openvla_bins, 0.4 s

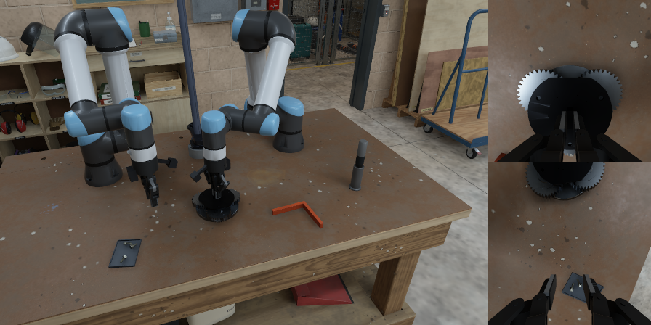R -292 107 1116, 2 85 53, 50 45 -74, 40. L -98 103 1262, 0 85 52, -64 -40 66, 8. Camera 825, -1 -85 -52

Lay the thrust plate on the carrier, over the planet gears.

128 128 128 128 128 128 119 128 132 132 129 129 127 0
